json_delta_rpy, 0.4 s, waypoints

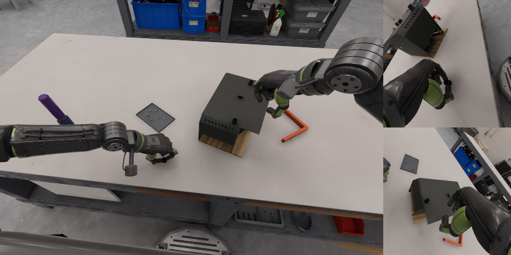R 451 -151 241, 3 1 -100, 87 49 3, 15, tips 17 26 106, 17 67 108, 6 44 74, -10 40 66, -21 39 59. L 380 137 9, 2 -3 -100, -46 88 -3, 4, tips 18 -33 106, 18 -59 108, 6 -43 70, -10 -40 62, -21 -40 56. Base. Head 6 53. Camera 96 8 595, 60 6 -80, 11 -99 0

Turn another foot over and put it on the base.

{"right": {"position": {"x": 0.0, "y": -0.1, "z": 0.0}, "grip": 0.16, "thumb": {"thumb_x": 0.1, "thumb_y": 0.0, "thumb_z": 0.0}, "index": {"index_x": 0.3, "index_y": 0.3, "index_z": -0.3}, "middle": {"middle_x": 0.0, "middle_y": 0.1, "middle_z": -0.7}, "ring": {"ring_x": 0.0, "ring_y": 0.0, "ring_z": 0.1}, "little": {"little_x": 0.2, "little_y": 0.0, "little_z": 0.0}}, "left": {"position": {"x": -0.1, "y": -1.0, "z": 6.1}, "grip": 0.00, "thumb": {"thumb_x": 0.5, "thumb_y": -3.0, "thumb_z": -2.1}, "index": {"index_x": 1.0, "index_y": 4.6, "index_z": -2.4}, "middle": {"middle_x": 0.0, "middle_y": 0.0, "middle_z": -4.1}, "ring": {"ring_x": 0.1, "ring_y": -1.0, "ring_z": -3.9}, "little": {"little_x": 0.2, "little_y": -0.1, "little_z": -2.9}}, "base": {"forward": 0.1, "left": 0.0, "turn_left": 0.0}}
